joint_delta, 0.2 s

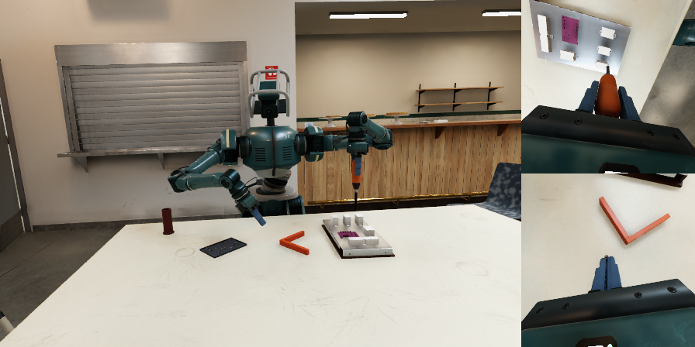R joints 59 42 -64 101 -90 73 -60, 459 -86 78, -1 54 -84, 94 29 18, 2. L joints 96 67 -74 115 -79 108 -44, 385 306 243, 0 0 -100, -100 5 0, 34. Torso joints 317. Base. Camera 1564 -148 467, -98 6 -18, 6 100 -4

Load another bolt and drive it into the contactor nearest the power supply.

R432464540489553391516498 L564421458467531500555466 B500500500
